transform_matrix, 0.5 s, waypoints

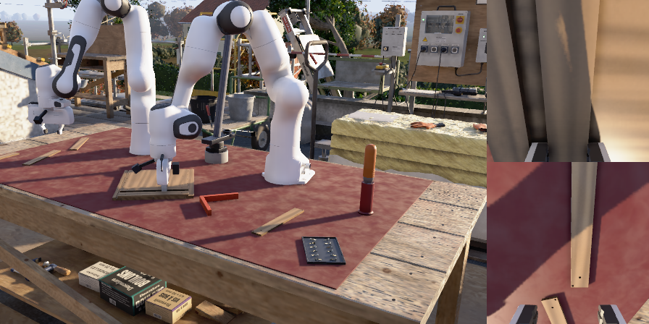R 333 -645 869, 0 0 -100, 38 -93 0, 55. L 427 89 785, 0 0 -100, -78 -62 0, 33. Camera 1625 1195 1341, -80 -52 -28, -55 84 1
right matrix: 0.927 0.376 -0.003 0.333 0.376 -0.927 0.002 -0.645 -0.002 -0.003 -1.000 0.869; gripper: 0.055
left matrix: 0.625 -0.781 -0.004 0.427 -0.781 -0.625 0.003 0.089 -0.005 0.001 -1.000 0.785; gripper: 0.033

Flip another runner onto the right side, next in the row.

left matrix: 0.623 -0.782 -0.005 0.426 -0.782 -0.623 0.003 0.089 -0.006 0.002 -1.000 0.784; gripper: 0.048
